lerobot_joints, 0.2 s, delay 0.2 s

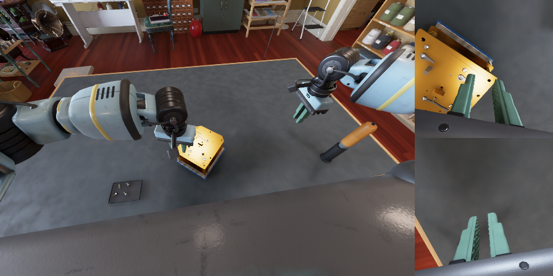R joints 100 66 -82 96 -95 88 -58, 491 -415 173, 0 0 -100, 100 -3 0, 14. L joints 105 19 -95 103 -103 87 -112, 445 47 141, 7 6 -100, 29 95 8, 26. Torso joints 449. Camera 160 -11 592, 57 -9 -82, -15 -99 0
{"right_j1.pos": 99.9, "right_j2.pos": 65.8, "right_j3.pos": -82.3, "right_j4.pos": 96.2, "right_j5.pos": -95.2, "right_j6.pos": 87.7, "right_j7.pos": -57.9, "right_grip.pos": 12, "left_j1.pos": 104.6, "left_j2.pos": 19.4, "left_j3.pos": -95.2, "left_j4.pos": 103.1, "left_j5.pos": -102.6, "left_j6.pos": 87.4, "left_j7.pos": -112.4, "left_grip.pos": 23, "t1.pos": 448.8}

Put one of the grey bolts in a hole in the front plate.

{"right_j1.pos": 99.9, "right_j2.pos": 65.8, "right_j3.pos": -82.3, "right_j4.pos": 96.2, "right_j5.pos": -95.2, "right_j6.pos": 87.8, "right_j7.pos": -57.9, "right_grip.pos": 12, "left_j1.pos": 102.5, "left_j2.pos": 31.6, "left_j3.pos": -97.7, "left_j4.pos": 119.0, "left_j5.pos": -110.5, "left_j6.pos": 90.2, "left_j7.pos": -84.6, "left_grip.pos": 23, "t1.pos": 448.8}
